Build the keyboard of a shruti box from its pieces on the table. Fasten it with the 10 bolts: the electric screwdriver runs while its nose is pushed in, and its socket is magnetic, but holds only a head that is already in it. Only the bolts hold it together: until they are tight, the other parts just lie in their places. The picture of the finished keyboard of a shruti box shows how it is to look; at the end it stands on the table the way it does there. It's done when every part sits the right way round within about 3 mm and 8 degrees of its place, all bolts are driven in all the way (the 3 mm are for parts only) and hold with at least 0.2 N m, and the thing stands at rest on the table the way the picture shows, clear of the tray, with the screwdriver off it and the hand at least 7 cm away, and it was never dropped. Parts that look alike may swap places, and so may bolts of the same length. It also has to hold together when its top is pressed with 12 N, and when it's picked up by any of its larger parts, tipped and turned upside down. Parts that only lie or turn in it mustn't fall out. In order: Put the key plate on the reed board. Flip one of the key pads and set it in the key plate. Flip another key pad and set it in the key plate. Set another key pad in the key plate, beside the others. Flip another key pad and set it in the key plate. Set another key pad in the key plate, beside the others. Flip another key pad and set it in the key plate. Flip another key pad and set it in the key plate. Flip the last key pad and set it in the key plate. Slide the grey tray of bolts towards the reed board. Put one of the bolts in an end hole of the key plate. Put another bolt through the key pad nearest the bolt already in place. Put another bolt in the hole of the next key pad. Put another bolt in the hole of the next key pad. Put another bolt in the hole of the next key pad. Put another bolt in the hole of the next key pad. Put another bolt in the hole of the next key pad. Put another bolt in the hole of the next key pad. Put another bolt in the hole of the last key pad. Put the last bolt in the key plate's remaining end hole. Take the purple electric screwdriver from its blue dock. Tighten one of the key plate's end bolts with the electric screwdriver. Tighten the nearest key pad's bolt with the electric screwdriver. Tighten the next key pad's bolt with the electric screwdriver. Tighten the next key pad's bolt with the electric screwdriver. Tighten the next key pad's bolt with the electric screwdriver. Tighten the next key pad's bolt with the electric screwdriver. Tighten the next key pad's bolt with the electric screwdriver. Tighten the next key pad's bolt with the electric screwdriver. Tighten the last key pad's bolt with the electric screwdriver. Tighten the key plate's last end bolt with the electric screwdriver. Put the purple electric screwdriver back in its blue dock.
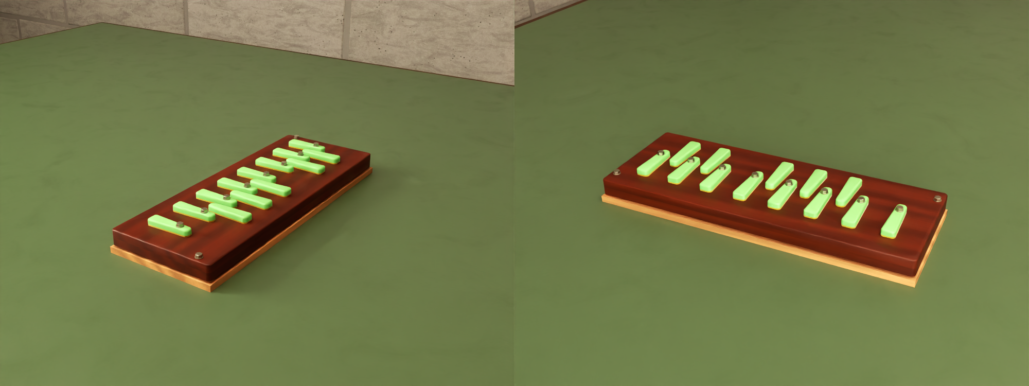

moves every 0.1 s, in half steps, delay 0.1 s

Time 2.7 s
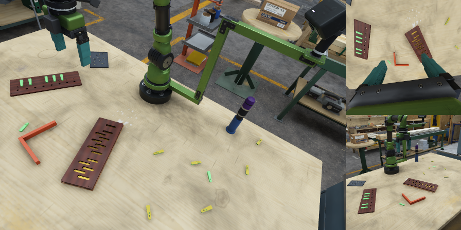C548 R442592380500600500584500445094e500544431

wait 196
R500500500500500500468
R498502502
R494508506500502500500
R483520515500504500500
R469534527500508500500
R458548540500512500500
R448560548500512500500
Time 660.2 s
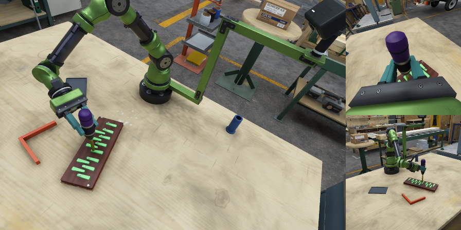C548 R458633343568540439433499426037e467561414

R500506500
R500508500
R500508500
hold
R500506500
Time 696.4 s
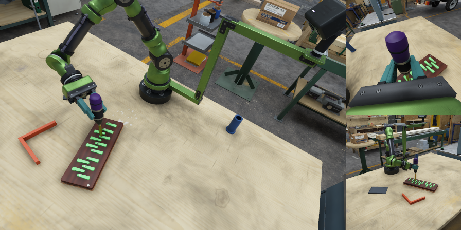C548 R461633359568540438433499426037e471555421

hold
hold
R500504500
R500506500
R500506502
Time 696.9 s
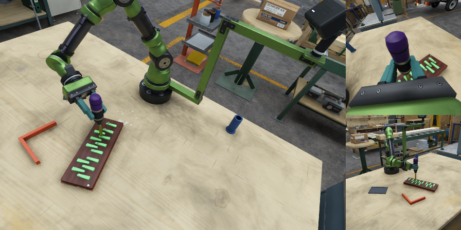C548 R461633359568539438433499426037e470556421

hold
hold
R500504500
hold
hold
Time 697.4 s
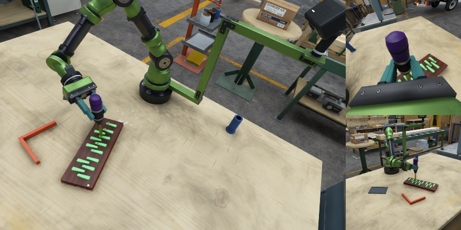C548 R461633359568539438433499426037e470556421

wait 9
R500504500
R500506500
R500508500
hold
hold
R500506500
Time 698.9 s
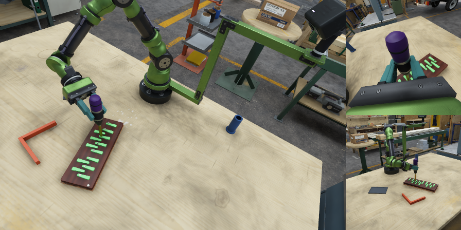C548 R461634359568539438433500426037e470556421

hold
R500508500
hold
hold
hold
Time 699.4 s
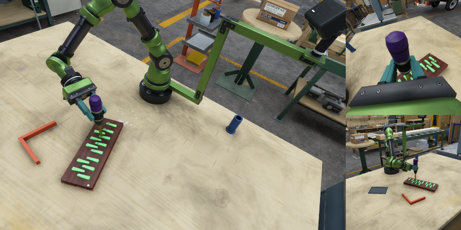C548 R461634359568539438433500426037e469556421

hold
hold
R500508500
hold
hold
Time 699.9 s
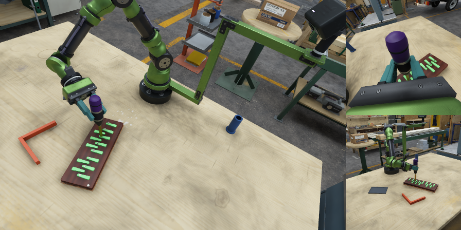C548 R461634359568539438433500426037e469557421

hold
hold
hold
hold
R502508500
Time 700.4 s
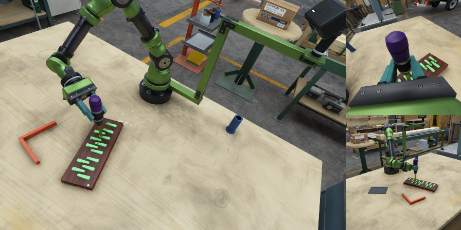C548 R461634359568539438433500426037e469557421

R502510500
R500510500
R500512500
hold
hold
